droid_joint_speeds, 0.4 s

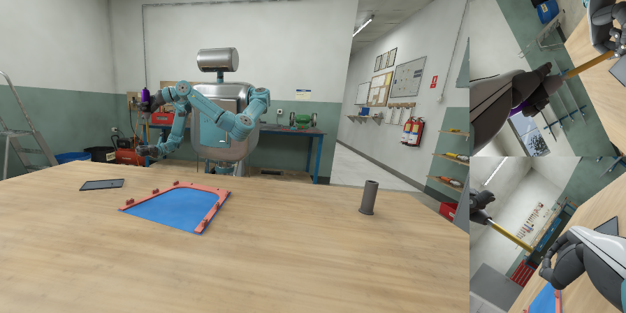R joints 3 21 -20 109 45 5 68, 513 -113 144, 48 86 19, 87 -49 0, 0, tips 18 40 106, 19 52 108, 7 45 63. L joints 72 6 -55 101 45 -53 -61, 559 -141 312, 86 -36 -37, 39 92 1, 0, tips 65 -96 79, 21 -30 76, 5 -27 63. Torso joints 249. Base. Camera 1188 598 353, -89 -40 -24, -42 91 4

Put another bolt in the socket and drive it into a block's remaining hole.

[0.00, 0.00, 0.00, 0.00, 0.00, 0.00, 0.00, 1.00, 0.000, 0.000, 0.000, 0.000, 0.000, 0.000, 0.000, 0.000, 0.000, 0.10, 0.08, -0.04, -0.26, 0.92, 0.22, -0.83, 1.00, 0.000, 0.000, 0.000, 0.000, 0.000, 0.000, 0.000, 0.000, 0.000, 0.000, 0.000, 0.000, 0.000]
